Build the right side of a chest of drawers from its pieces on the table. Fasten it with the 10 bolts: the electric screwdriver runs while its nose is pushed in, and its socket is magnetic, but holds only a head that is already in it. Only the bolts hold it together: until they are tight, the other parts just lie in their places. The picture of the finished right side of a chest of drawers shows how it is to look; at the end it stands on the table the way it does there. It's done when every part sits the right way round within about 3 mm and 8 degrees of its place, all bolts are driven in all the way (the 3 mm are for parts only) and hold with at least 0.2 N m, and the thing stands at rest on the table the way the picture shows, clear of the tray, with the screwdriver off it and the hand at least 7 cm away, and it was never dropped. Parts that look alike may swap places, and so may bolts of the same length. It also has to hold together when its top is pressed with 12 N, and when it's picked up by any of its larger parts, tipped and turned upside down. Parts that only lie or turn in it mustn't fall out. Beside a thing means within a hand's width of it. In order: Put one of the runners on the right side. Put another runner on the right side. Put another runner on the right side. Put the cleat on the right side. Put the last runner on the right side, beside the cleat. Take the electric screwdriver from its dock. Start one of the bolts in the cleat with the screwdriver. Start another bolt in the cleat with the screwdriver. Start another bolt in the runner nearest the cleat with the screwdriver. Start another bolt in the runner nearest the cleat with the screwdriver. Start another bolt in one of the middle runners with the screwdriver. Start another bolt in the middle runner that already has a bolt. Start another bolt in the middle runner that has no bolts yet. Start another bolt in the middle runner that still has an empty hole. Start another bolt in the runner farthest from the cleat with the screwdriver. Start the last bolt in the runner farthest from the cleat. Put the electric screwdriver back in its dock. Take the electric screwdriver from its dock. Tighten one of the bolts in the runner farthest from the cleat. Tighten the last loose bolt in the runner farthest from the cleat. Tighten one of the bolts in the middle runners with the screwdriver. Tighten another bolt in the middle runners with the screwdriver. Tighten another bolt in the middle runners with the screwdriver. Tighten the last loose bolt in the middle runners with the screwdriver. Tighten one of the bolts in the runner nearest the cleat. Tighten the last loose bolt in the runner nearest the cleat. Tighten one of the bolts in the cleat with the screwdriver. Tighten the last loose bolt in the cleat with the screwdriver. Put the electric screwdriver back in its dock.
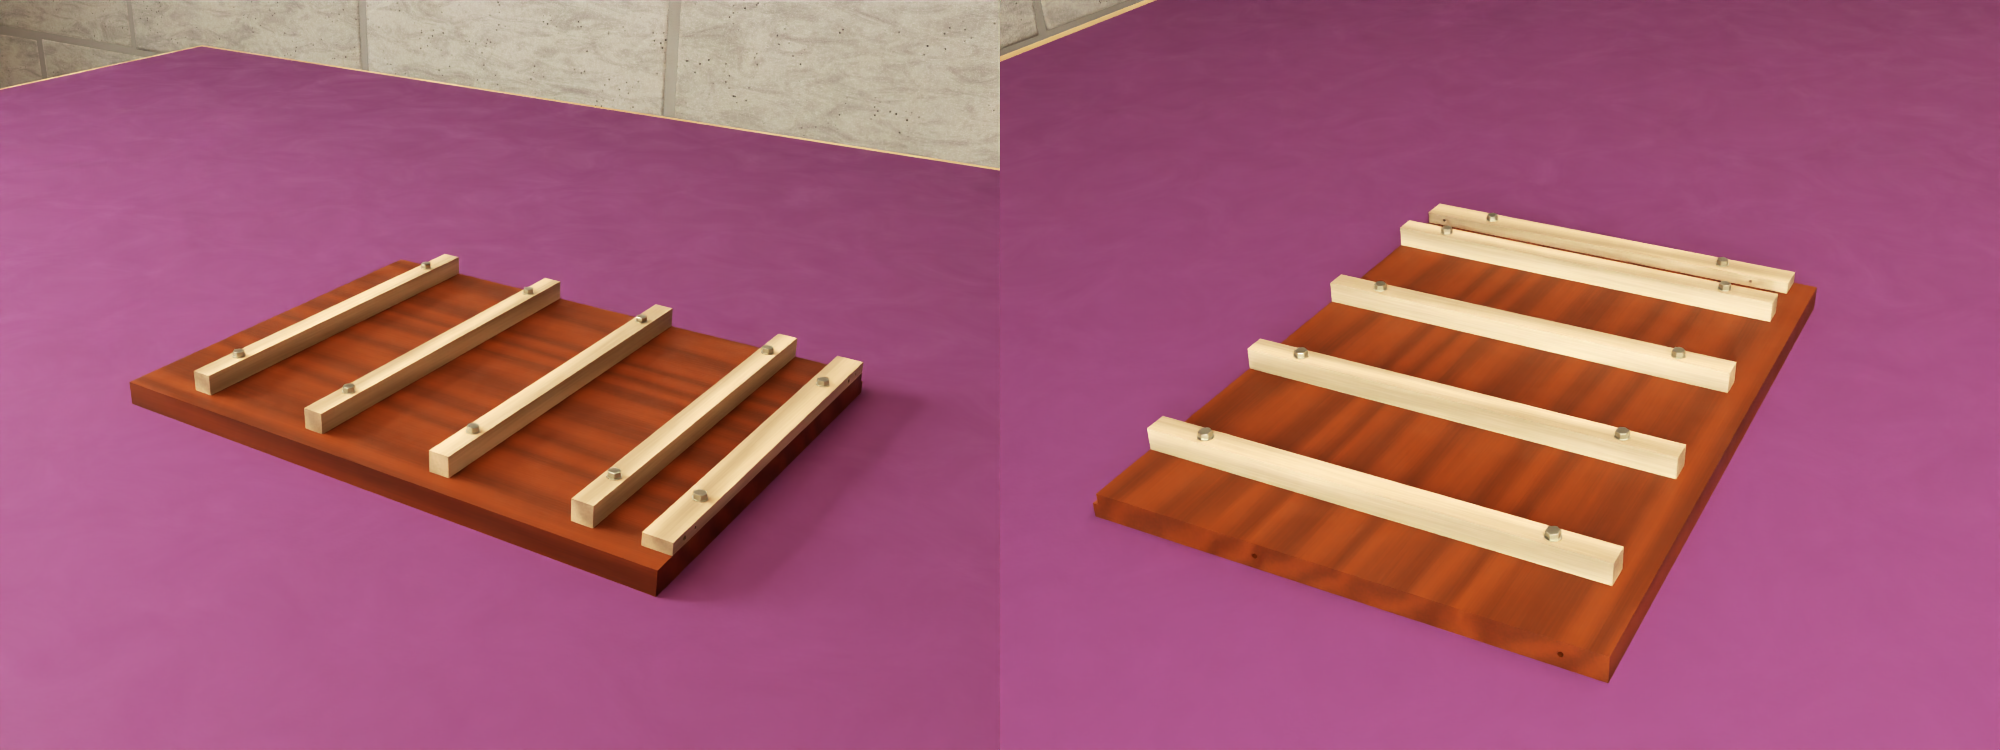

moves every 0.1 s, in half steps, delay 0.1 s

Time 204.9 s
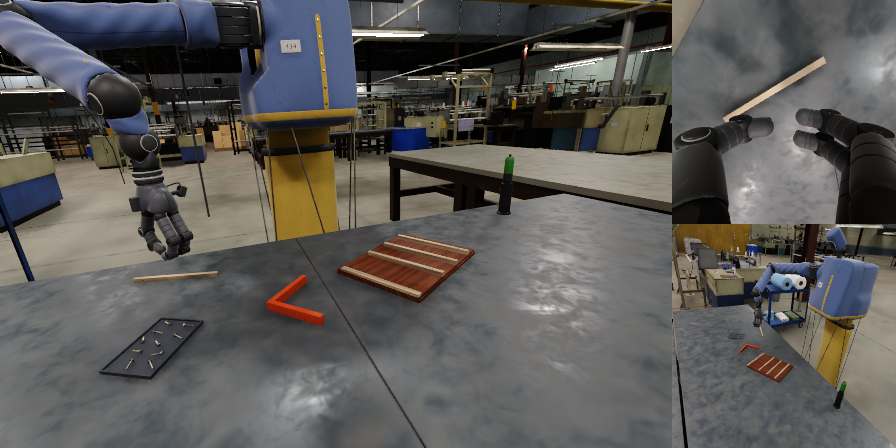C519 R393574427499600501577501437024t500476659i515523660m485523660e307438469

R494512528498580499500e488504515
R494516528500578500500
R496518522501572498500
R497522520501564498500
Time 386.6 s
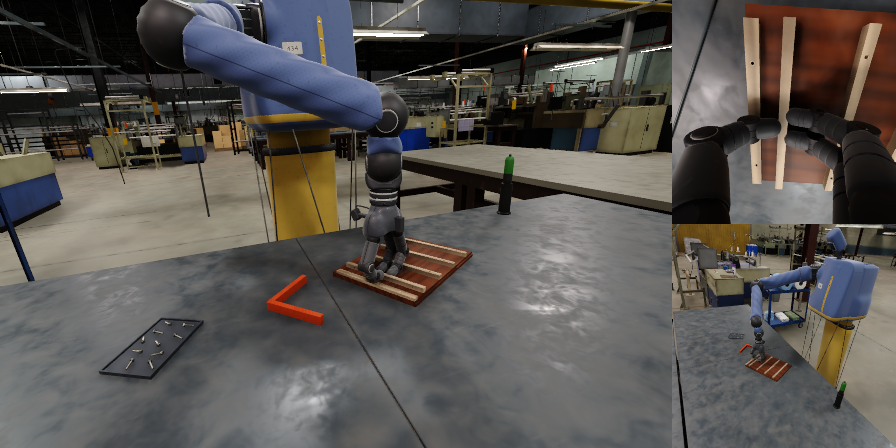C519 R522590416498600499567502574004t500485658i515512660m485512660e426459421

hold
hold
Rm500497499
hold
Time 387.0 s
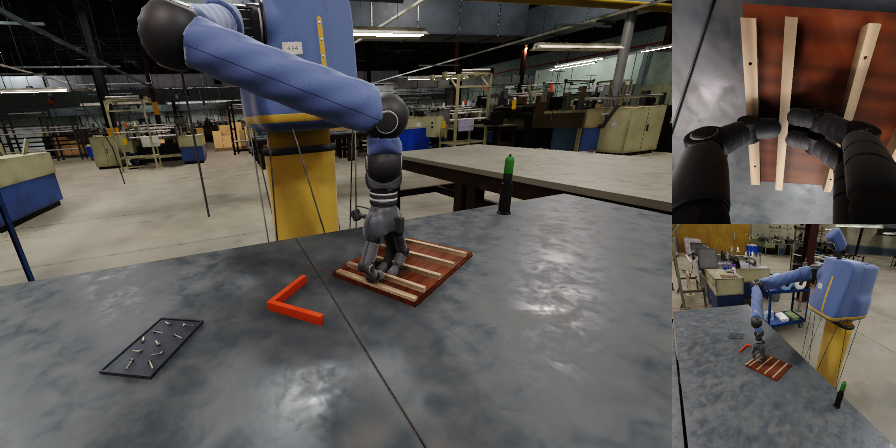C519 R522590416498600499567502574003t500486657i515511659m485511660e426459421

hold
hold
hold
Ri500497499
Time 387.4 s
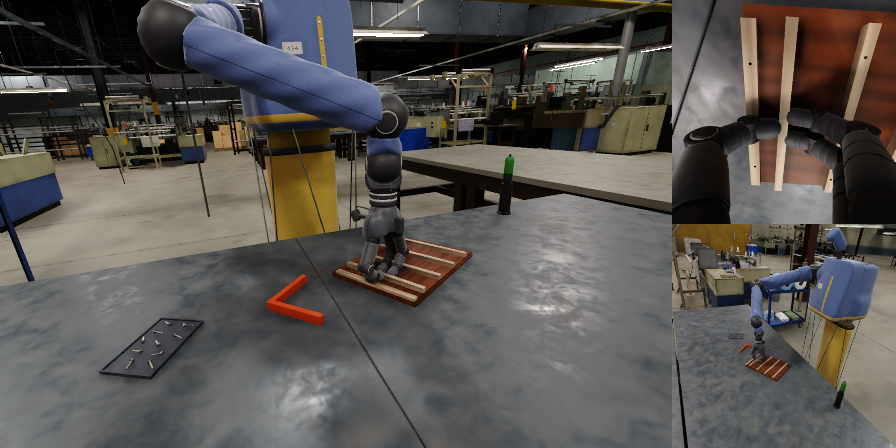C519 R522590416498600499567502574005t500485657i515512660m485512660e426459421

hold
hold
hold
hold
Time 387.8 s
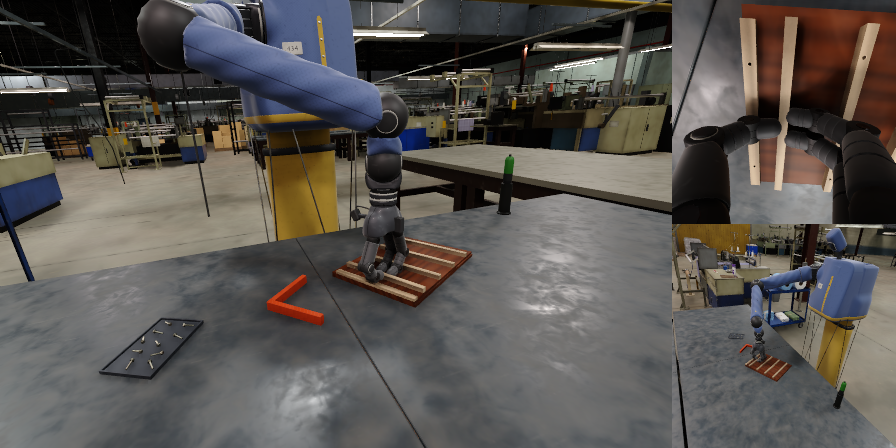C519 R522591416498600499567502574003t500486657i515511659m485511660e426459421

hold
hold
Ri500497499
hold
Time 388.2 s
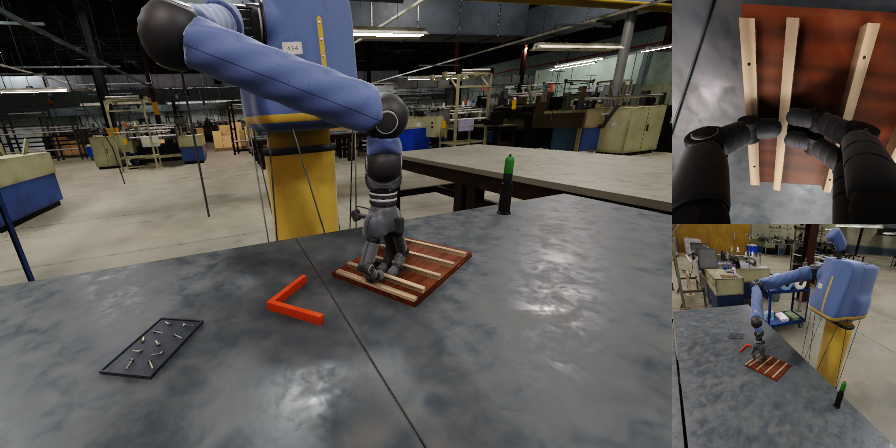C519 R522591416498600499567502574002t500486657i515511659m485510659e426459421

hold
Rt500502500
hold
hold
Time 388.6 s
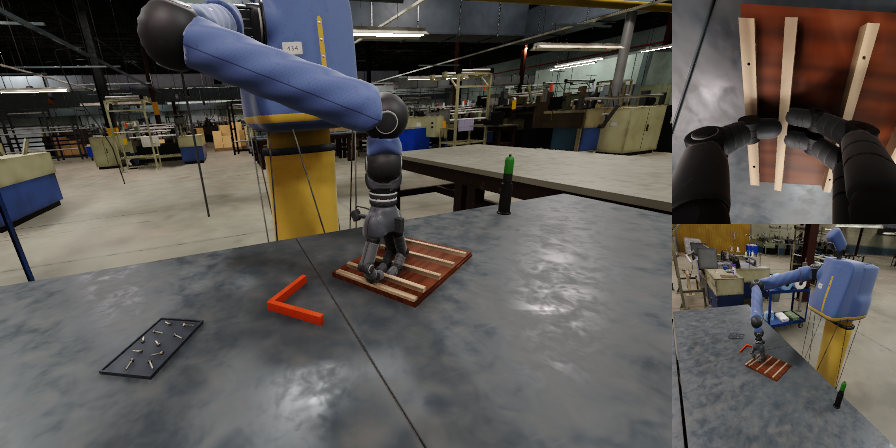C519 R522590416498600499567502574003t500486658i515511660m485511660e426459421

hold
Rm500498499
Rt500503499m500497499
hold
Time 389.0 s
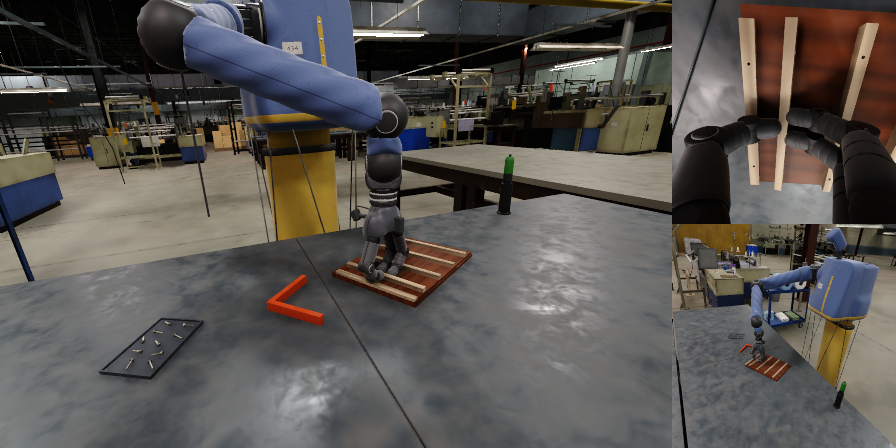C519 R522590416498600499567502574002t500486658i515510660m485511659e426459421

R500498500
R499494497498498499500i500497499
hold
R500494500500498500500
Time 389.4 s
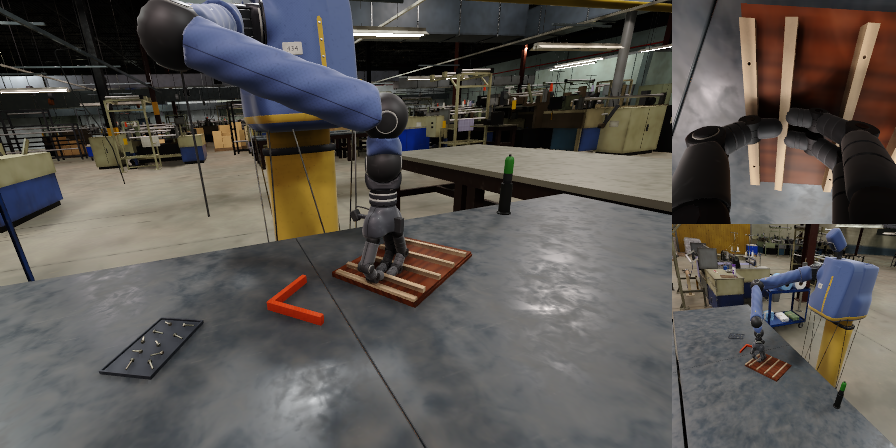C519 R522590416498600498567502574002t500486658i515511660m485510659e426458420

Re509494499
hold
hold
hold
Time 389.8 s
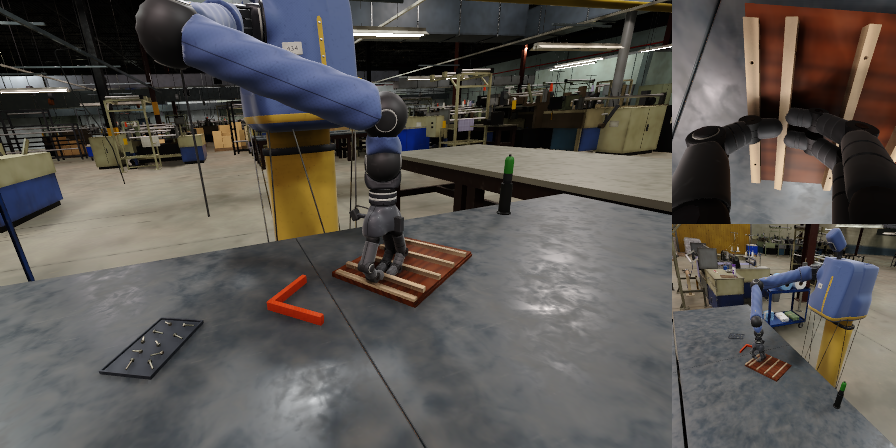C519 R522590415498600498566502575001t500487658i515510660m485510659e426458420

hold
hold
hold
R501498503
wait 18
R500496500
R498492499m500498499
R498492499500498500500
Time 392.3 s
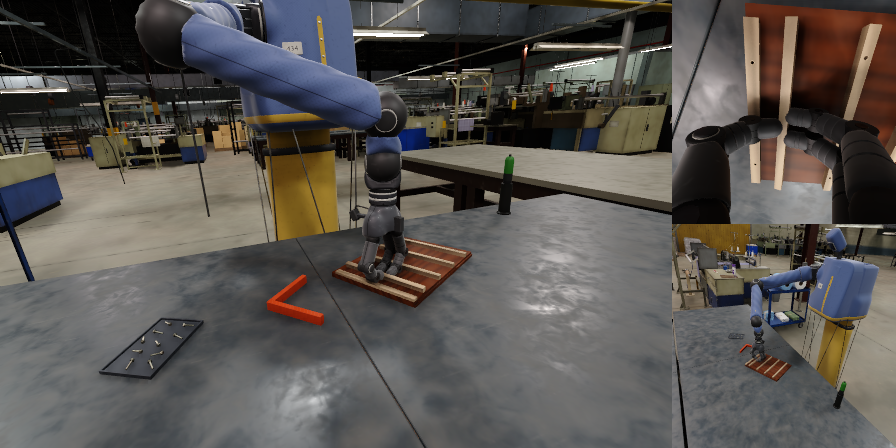C519 R522590415498600498566502575001t500487658i515510660m485510660e426458420

hold
hold
hold
hold
hold
R501496503
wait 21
R501500503
R499500502
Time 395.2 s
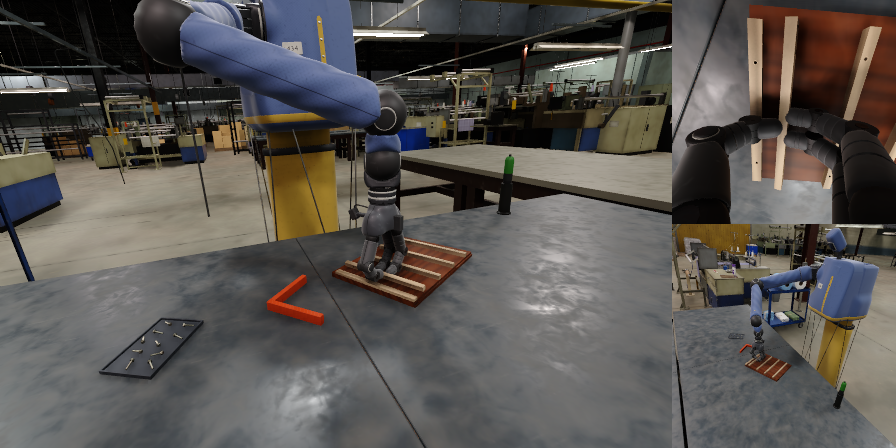C519 R522589415498600498566502575001t500487658i515510660m485510659e425457420

R499502502
R500502500
R501504503
R501502503
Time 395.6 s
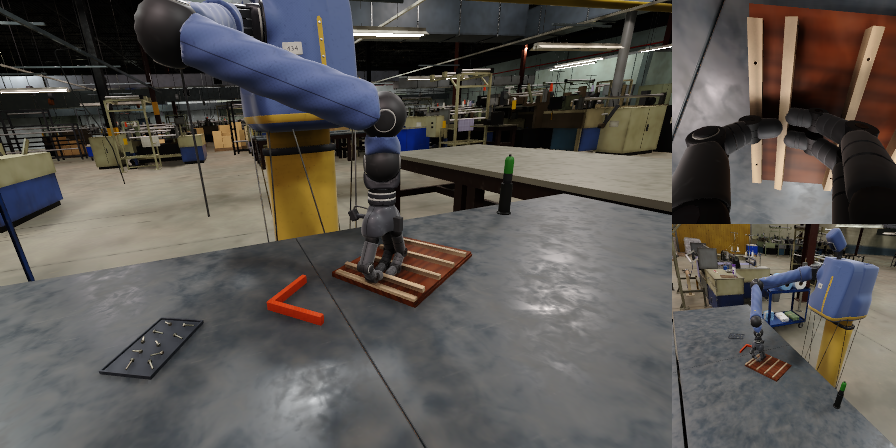C519 R522590415498600498566502575001t500487658i515510660m485510659e425458420

hold
R499502502i500497499
hold
hold
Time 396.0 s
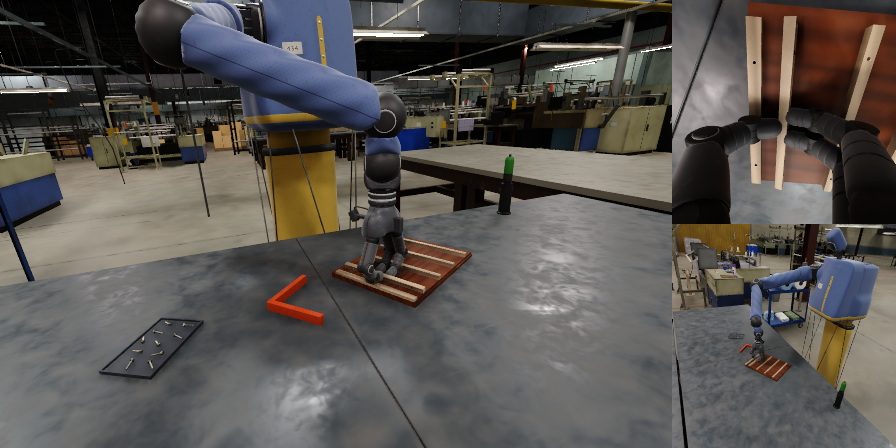C519 R522590415498600498566502575002t500486658i515511660m485511659e425458420

hold
hold
Rt500501500i500501500m500501500
R501504503t500497501i500505501m500505501
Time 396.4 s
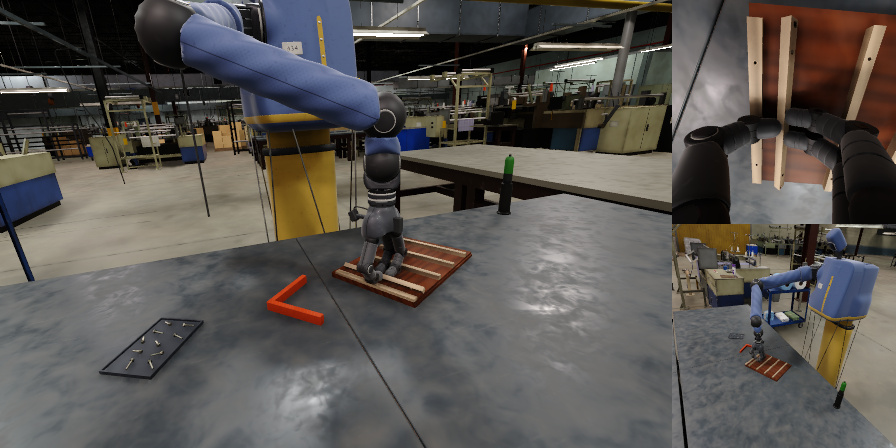C519 R521590415498600498566502575002t500486658i515510659m485510659e425458420

Rt500494501i500509501m500509501
Rt500493501i500509501m500509501
hold
Rt500496501
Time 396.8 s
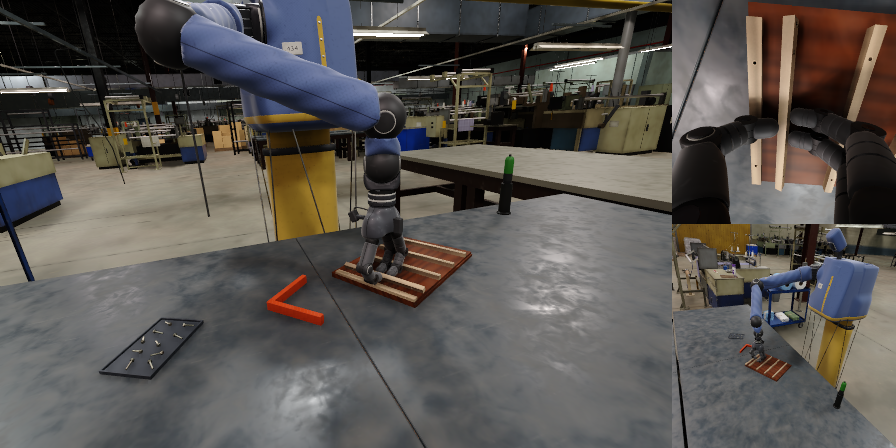C519 R522590415498600498566502575014t500481658i515517660m485518660e425458420

hold
Rt500498501
R501498503
R502496501t500500501
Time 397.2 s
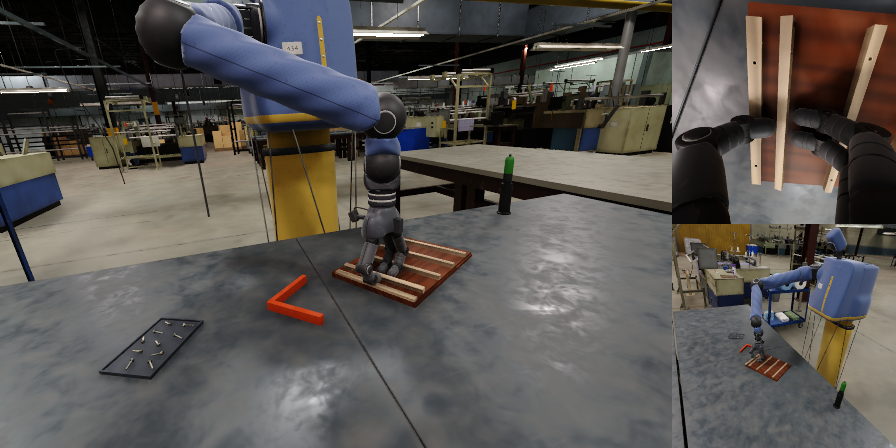C519 R521590415498600498566502575019t500478658i515520660m485520660e425458420

R502496501
R502494501
hold
R501494503
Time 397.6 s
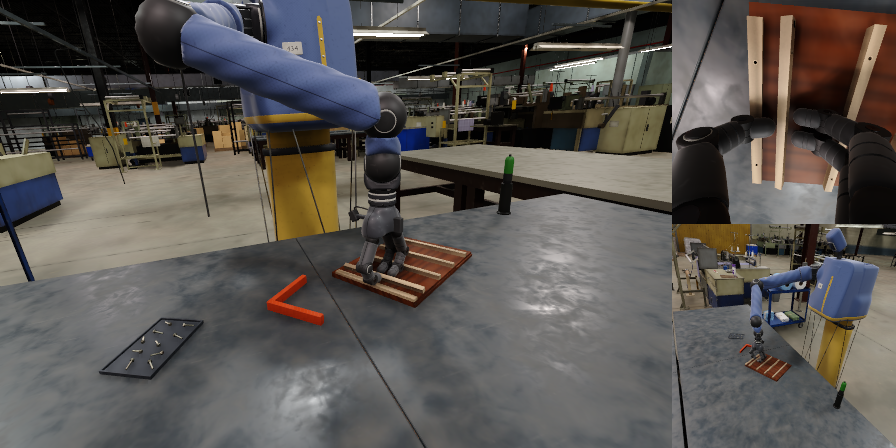C519 R522590415498600498566502575020t500478658i515520660m485520660e425458420

Rt500501500
hold
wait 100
R499498502
R496500499
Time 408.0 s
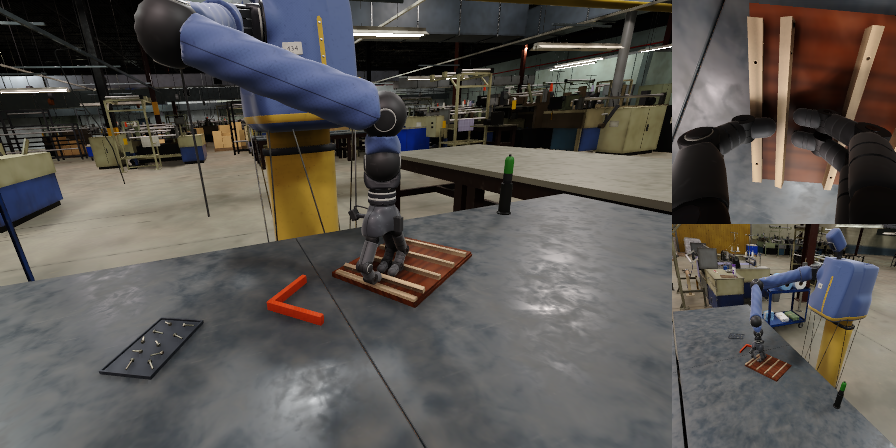C519 R522590415498600498566502575019t500479658i515520660m485520660e425457420

hold
R501498503t500499501
R501496503
Rt500498501
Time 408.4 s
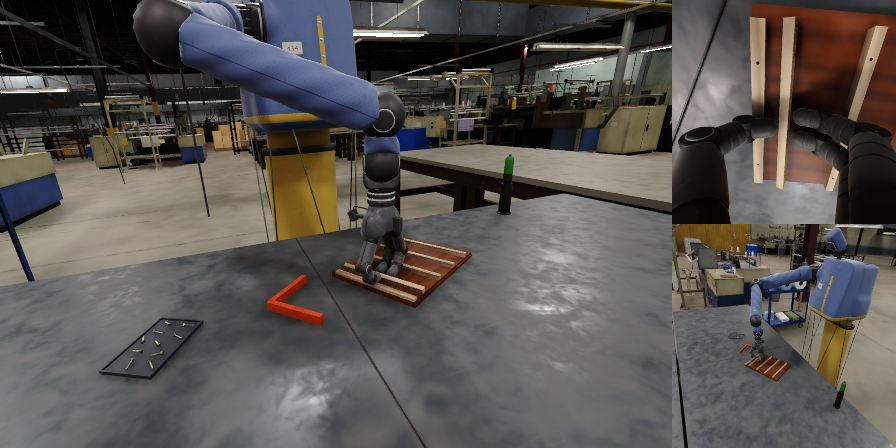C519 R521590415498600498566502575018t500480658i515520660m485520660e425457420

hold
hold
R501498503
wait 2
R499500502
R501502503
R501504503
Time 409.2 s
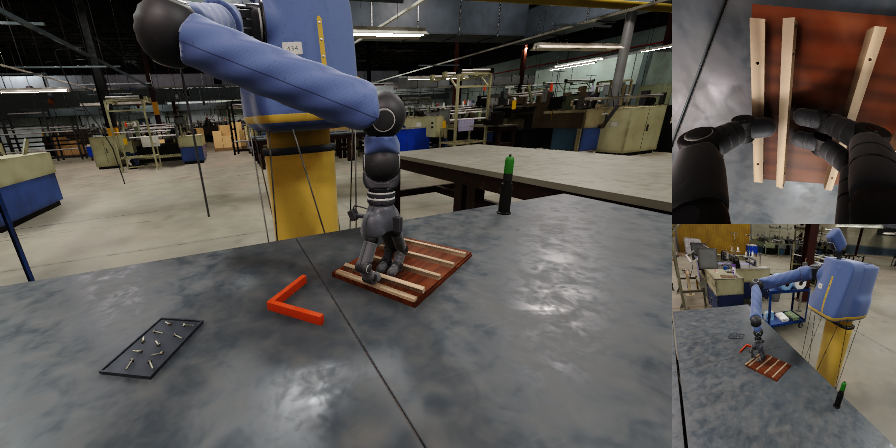C519 R521590414498600498566502575019t500479658i515520660m485520660e425457420

hold
R501496503
hold
Rt500499501
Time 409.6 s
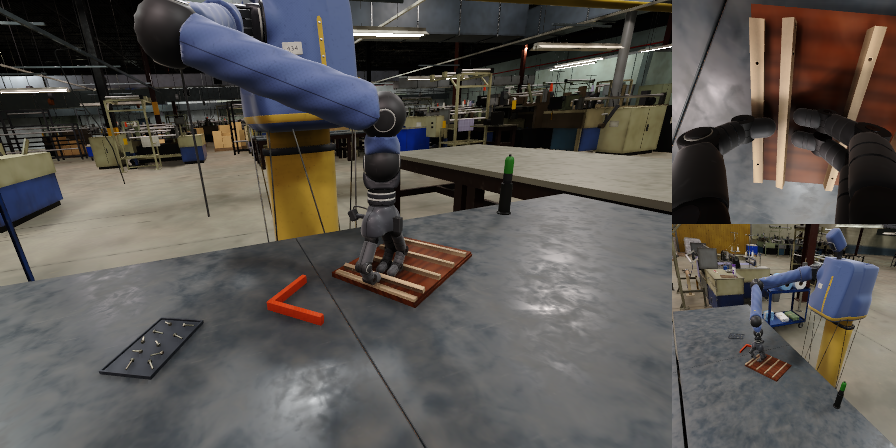C519 R521590414498600498566502575019t500478659i515520660m485520660e425458420

R499498502
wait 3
R501500503
Rt500504500i500496500m500496500
R502500501t500505500i500495500m500495500
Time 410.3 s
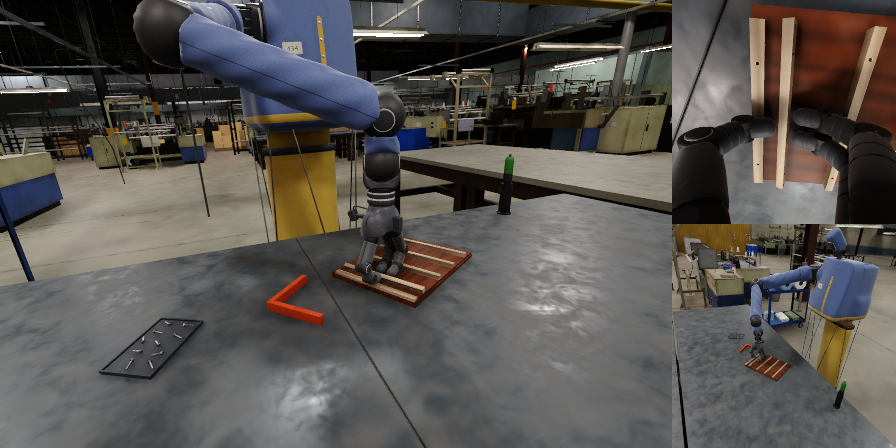C519 R521590414498600498566502575018t500479658i515519660m485520660e425458420

Ri500495500m500495500
Rt500503500i500495500m500495500
Rt500503501i500495500m500495500
Ri500495500m500495500
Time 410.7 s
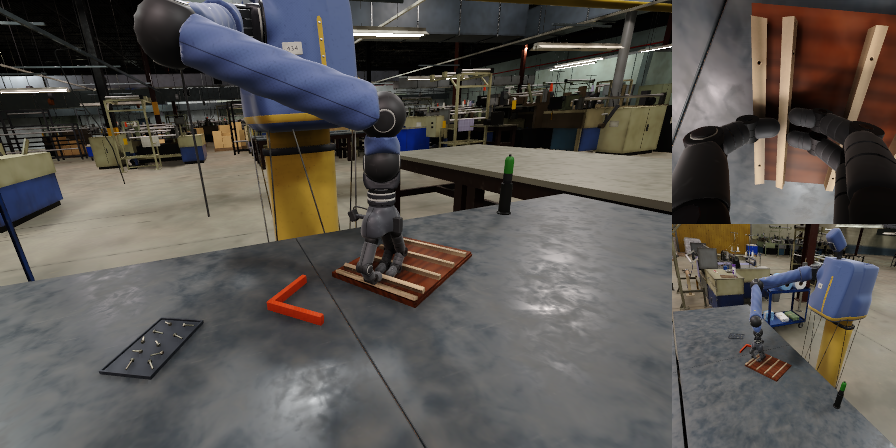C519 R521590414498600498566502575007t500484658i515514660m485514660e425458420

Rt500498500i500498500m500495500
Ri500500499m500494500
Rt500501499i500498499m500499499
Rt500505499i500497499m500499499
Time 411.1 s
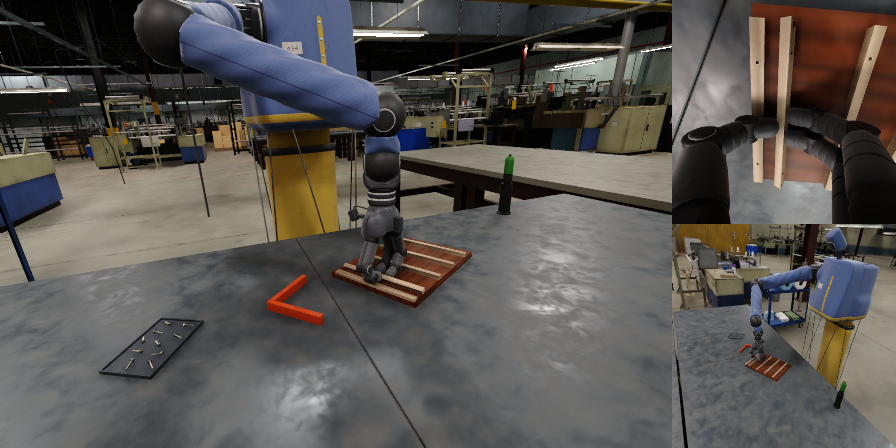C519 R521590414498600498566502575006t500483658i515512660m485510661e425458420

Ri500497499m500499498
hold
hold
hold
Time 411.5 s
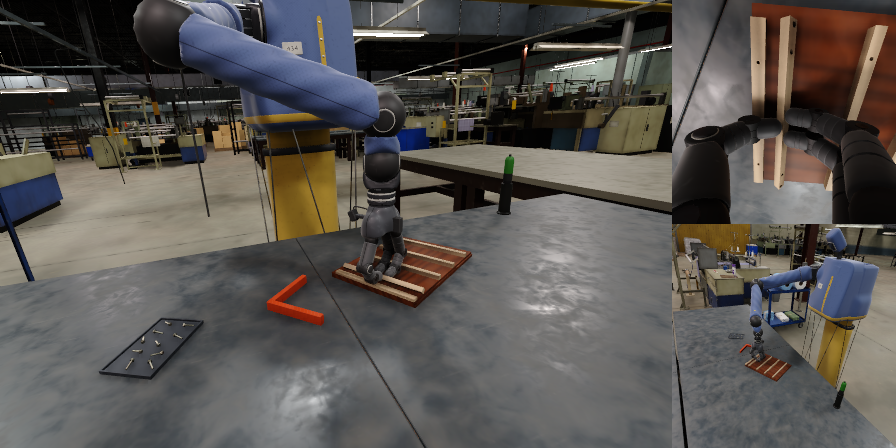C519 R521590414498600498566502575002t500486658i515510659m485510659e425458420

hold
Rt500502499
hold
hold
hold
hold
hold
hold
hold
hold
hold
hold
hold
hold
hold
hold
hold
hold
Ri500498499
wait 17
R501498503
R501496503
R501492503
R501486503
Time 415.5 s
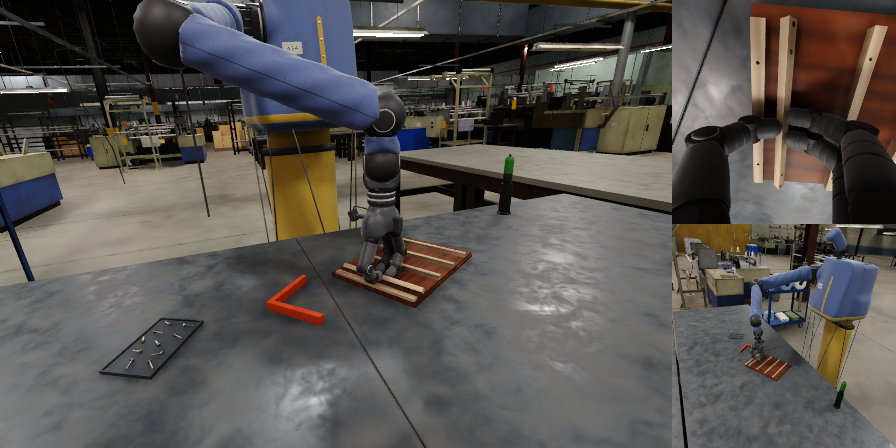C519 R521590414498600498566502575002t500486658i515510659m485510659e425458420

R501478503
R498466499
R492450493
R480450474
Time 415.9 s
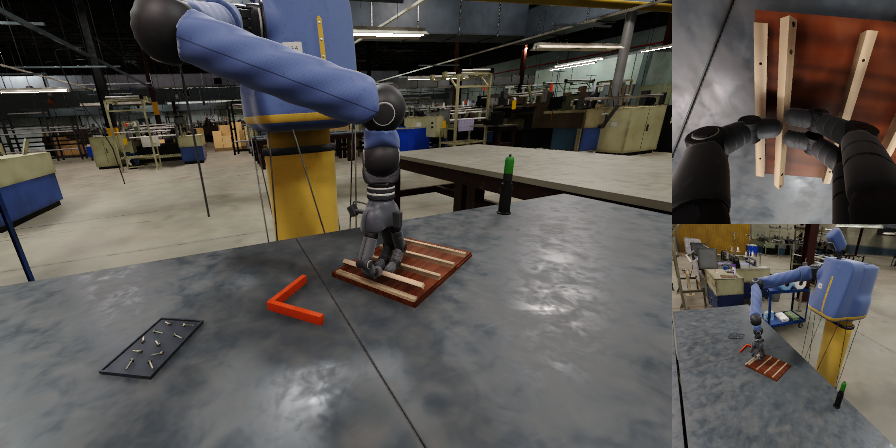C519 R521584414499600498566502575002t500486658i515510659m485510659e423454419

R465464449
R454486432
R452508432
R459528443e482506502
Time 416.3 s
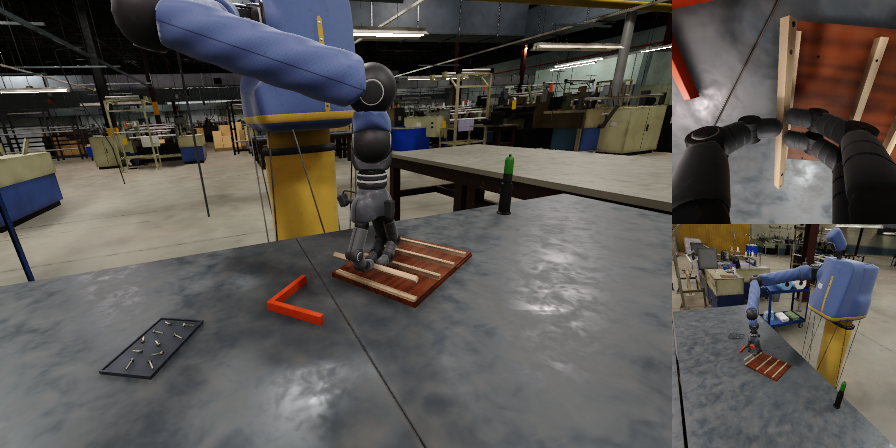C519 R513579403499600498566502575002t500486658i515510659m485510659e415450418

R470542459
R483544477
R493540491
R498528499
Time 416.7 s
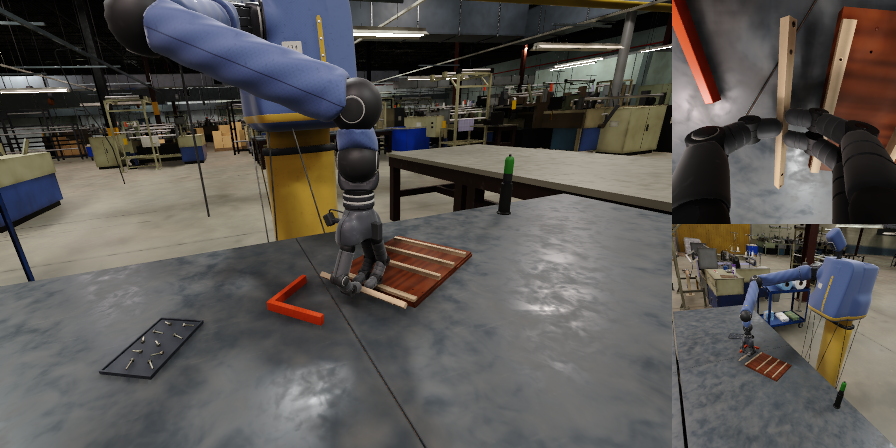C519 R508587395498600499566502575002t500486658i515510659m485510659e415453419

R501518504
R501508504
hold
hold
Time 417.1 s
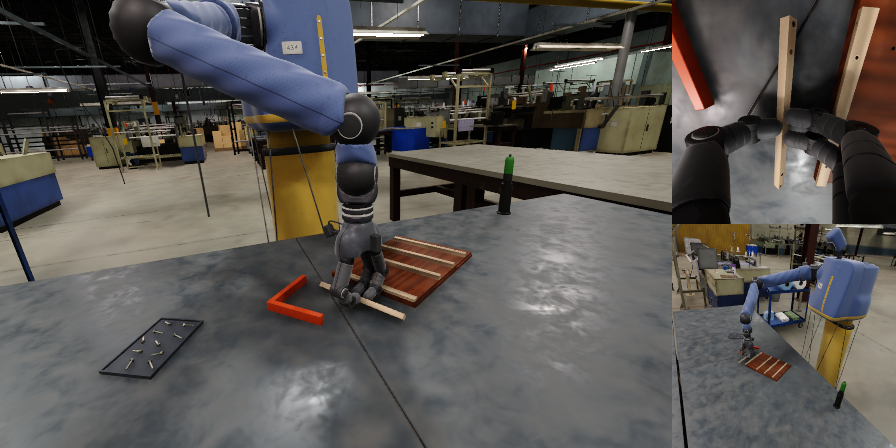C519 R507592395498600499566502575002t500486658i515510659m485510659e415456420

hold
hold
hold
hold
hold
hold
hold
R501498503
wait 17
R499500502
hold
R500502500
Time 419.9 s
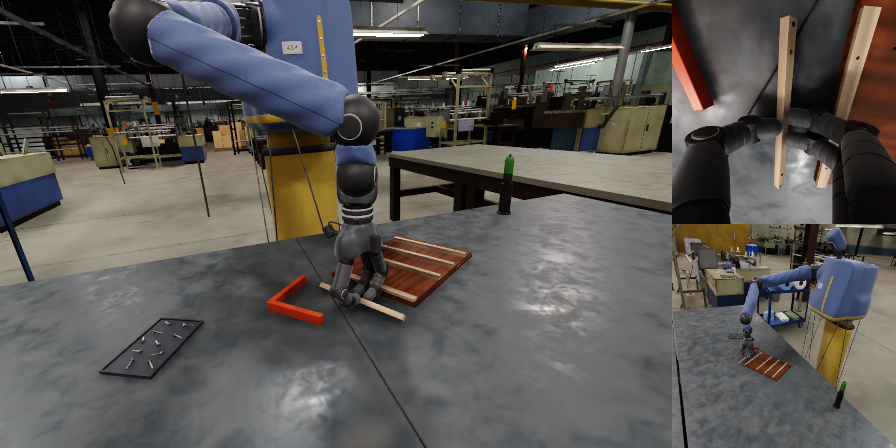C519 R507592395498600498566502575002t500486658i515510659m485510659e415456420

hold
hold
hold
hold
R501498503
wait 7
Rt500501500i500499500m500499500
Rt500499500i500501500m500501500
Rt500498500i500502500m500502500
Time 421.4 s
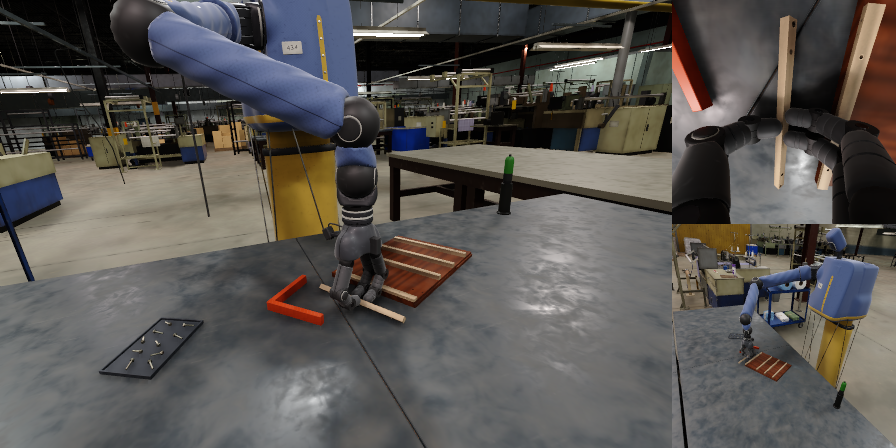C519 R507593394498600498566502575002t500486658i515510660m485510659e415456420

Rt500496500i500504500m500504500
Rt500495500i500505500m500505500
Rt500492500i500510500m500510500
hold
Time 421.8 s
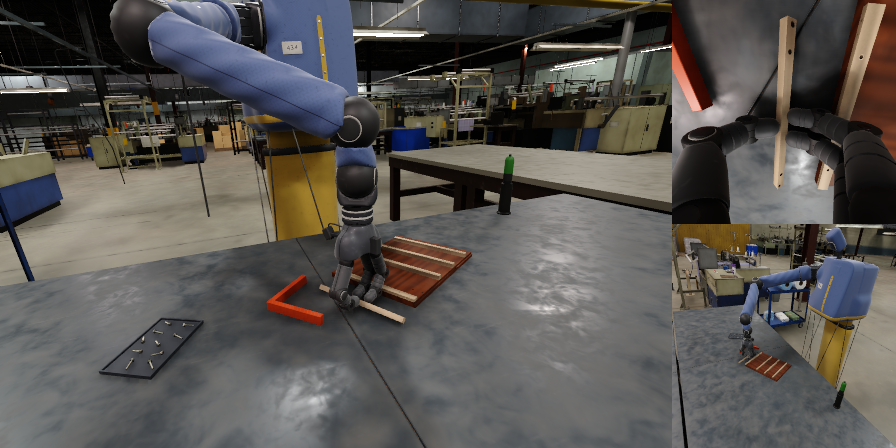C519 R507593394498600498566502575011t500481658i515514659m485515659e415456420

hold
Ri500503501m500503501
hold
Rm500502501
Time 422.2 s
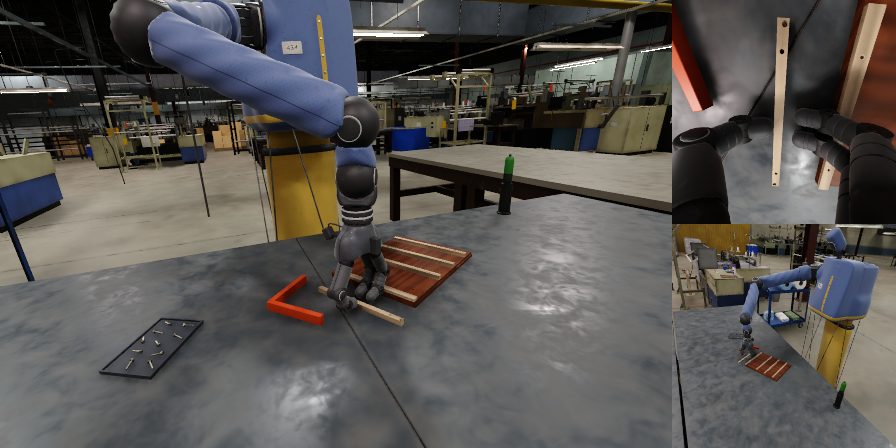C519 R507593394499600498566502575023t500476658i515521660m485521660e415456420

hold
R502498505i500501500
Rm500502501
Rm500503501
hold
Ri500502501
hold
Rm500504501
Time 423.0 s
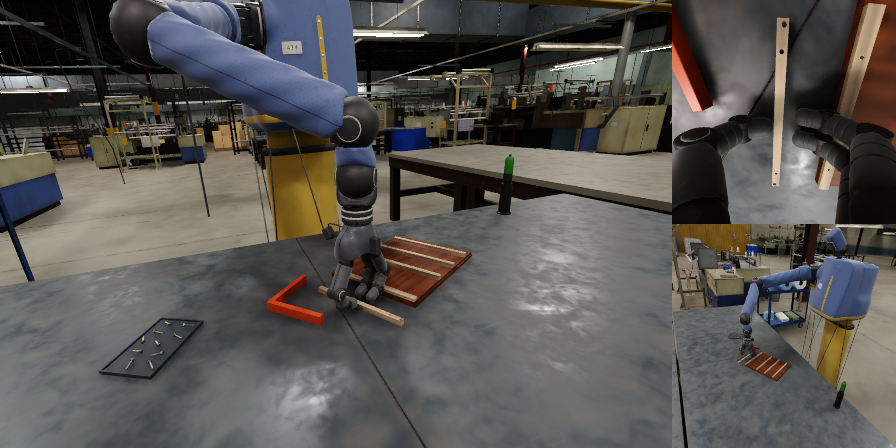C519 R507593394499600499566502575024t500476658i515522660m485522660e415456420

Ri500502500
hold
Ri500502500
R503498503497500501500
Ri500502501m500504501
Ri500502501
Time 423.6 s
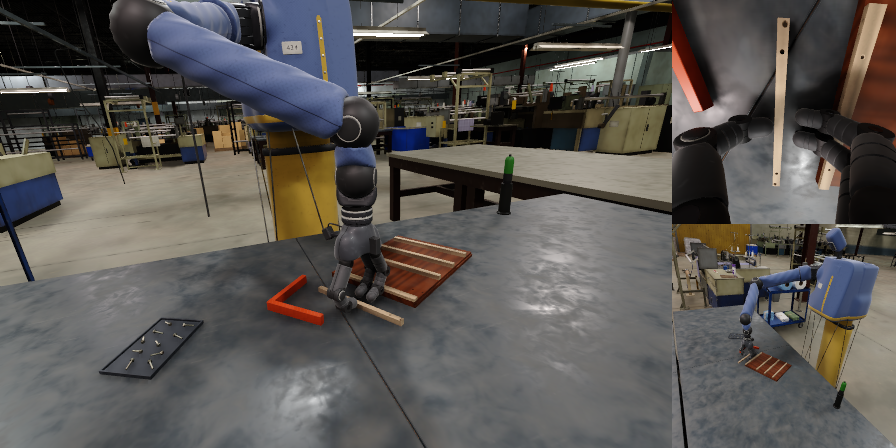C519 R507593394499600498566502575024t500476658i515522660m485522660e415456420

Ri500502501
R502498505
hold
hold
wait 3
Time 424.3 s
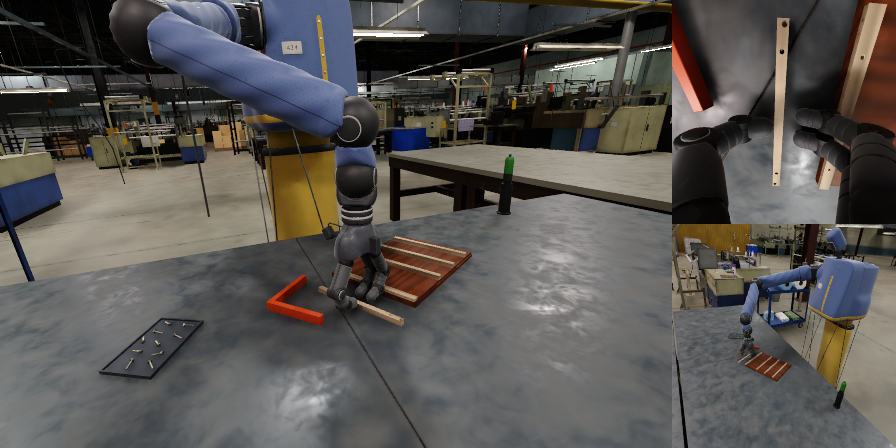C519 R507593394499600498566502575024t500476658i515523660m485522660e415456420

Rm500503501
hold
hold
hold
hold
hold
hold
hold
hold
hold
Rm500502501
hold
hold
Ri500501501
hold
hold
hold
hold
hold
Ri500502500
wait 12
Rm500503500
hold
hold
hold
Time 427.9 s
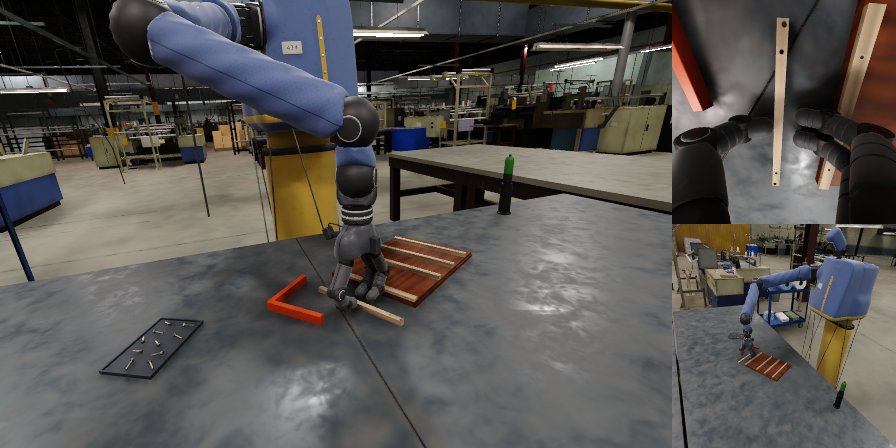C519 R507593394499600498566502575024t500476658i515523660m485523660e415456420

hold
Rm500503501
hold
hold
Rm500503502
hold
hold
Rm500502501
hold
hold
hold
hold
hold
hold
hold
hold
Ri500501501
hold
Rm500502500
hold
hold
hold
hold
hold
Ri500502500
hold
hold
hold
hold
Rm500502501
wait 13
Rm500503502
hold
Ri500502501
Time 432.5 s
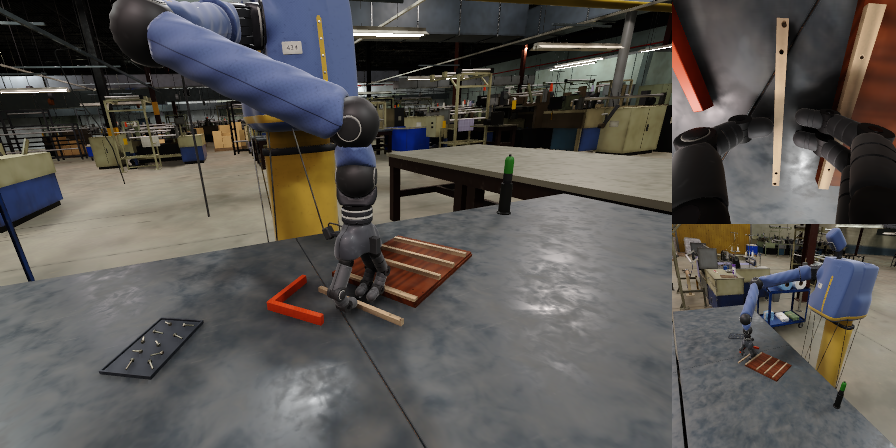C519 R507593394499600498566502575024t500476658i515523660m485523661e415456420

Rm500502501
hold
Rm500502500
hold
R502498501
R501498496
R501498492i500501500
R502498490m500501500
R502496490i500499500m500499500
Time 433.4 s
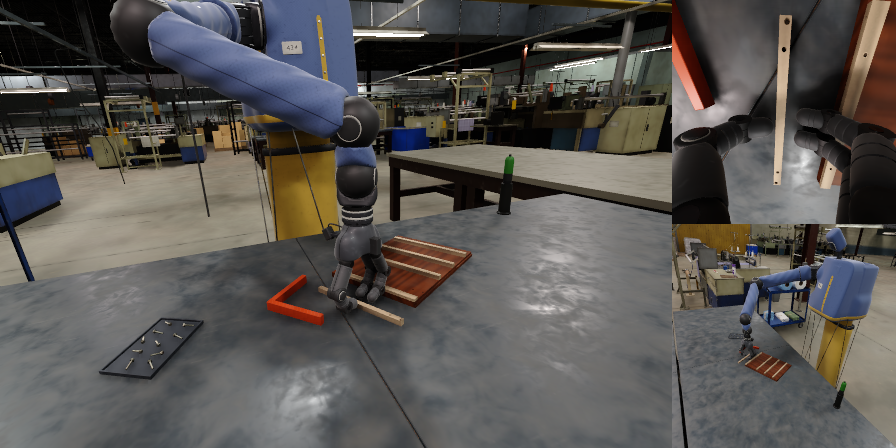C519 R507593393498600498566503575026t500476658i515524661m485524661e415456420

R500498494
R501502498m500498499
R501504503
R501502503i500499499
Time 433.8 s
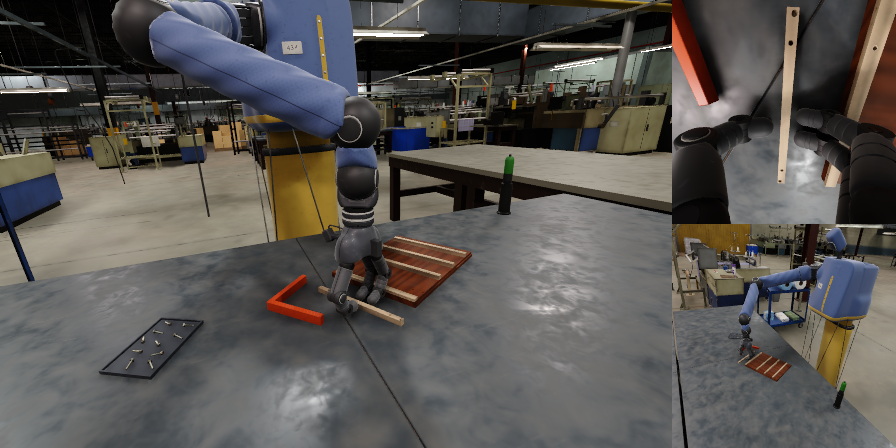C519 R507593391498600498566503575025t500476658i515523661m485523660e416457420

R499500502
R499502502
hold
R501496503
